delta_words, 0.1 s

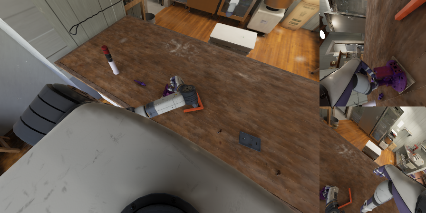R 200 124 367, 0 100 0, 54 0 84, 96, tips 15 -12 123, 21 106 124, 4 106 125, -13 107 122, -28 104 102. L 68 561 424, -64 69 33, -44 3 -90, 3, tips 16 -33 124, 16 -59 125, 7 -44 71, -10 -41 63, -21 -39 57. Base. Head 33 63. Camera 651, 0 89 45, 100 0 0

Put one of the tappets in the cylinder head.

R right 0 L down 5 tipaway 0 close 3t500498499i501502499m500500499r500500500l500500500 B500500500
